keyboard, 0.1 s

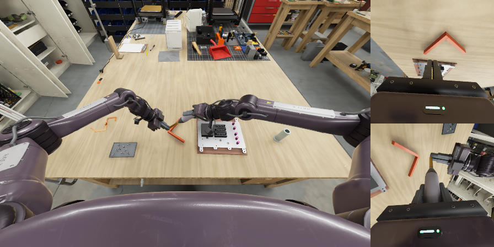R 15 493 394, -70 61 37, -70 -70 -17, 36. L -104 600 387, 55 83 0, 0 1 100, 3. Base. Head 0 55. Camera 721, 0 82 57, 100 0 0

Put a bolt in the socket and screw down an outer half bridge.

R> x36 L> z12
